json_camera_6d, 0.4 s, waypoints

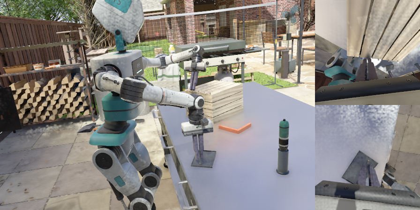R 188 232 1187, 11 95 29, -99 14 -9, 9. L 223 -107 1678, -17 97 -19, 86 6 -50, 6. Base. Camera 1380, -11 -95 -29
{"right": {"position": [0.188, 0.232, 1.187], "rotation": [0.124, 0.273, -0.954, -0.986, 0.141, -0.087], "gripper": 0.009}, "left": {"position": [0.223, -0.107, 1.678], "rotation": [0.472, 0.250, 0.846, 0.864, 0.059, -0.500], "gripper": 0.006}, "base": [0.000, 0.000, 0.000]}

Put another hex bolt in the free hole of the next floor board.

{"right": {"position": [0.188, 0.232, 1.186], "rotation": [0.127, 0.272, -0.954, -0.985, 0.144, -0.090], "gripper": 0.009}, "left": {"position": [0.223, -0.099, 1.680], "rotation": [0.466, 0.249, 0.849, 0.868, 0.055, -0.493], "gripper": 0.000}, "base": [0.000, 0.000, 0.000]}
